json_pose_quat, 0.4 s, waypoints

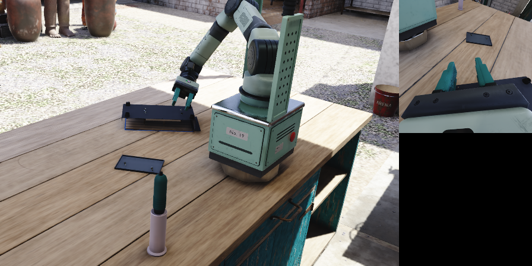R 350 -62 882, -42 82 -40, 77 55 31, 42. Camera -594 1245 1478, 50 -77 -40, -82 -57 8
{"arm": {"position": [0.350, -0.062, 0.882], "rotation": [0.412, -0.305, -0.778, -0.364], "gripper": 0.042}}

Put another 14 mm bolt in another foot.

{"arm": {"position": [0.331, -0.023, 0.880], "rotation": [0.384, -0.128, -0.874, -0.269]}}
